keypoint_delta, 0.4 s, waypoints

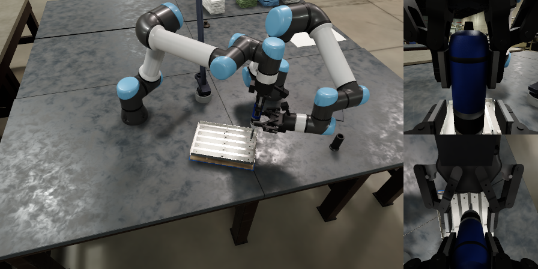R 236 757 829, -3 100 0, -28 -1 -96, 38. L 245 815 828, -96 10 27, 27 0 96, 62. Camera 1076, 0 74 67, 100 0 0

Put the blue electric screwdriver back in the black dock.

R500499500490499464510500536 L488500504499502499499502499
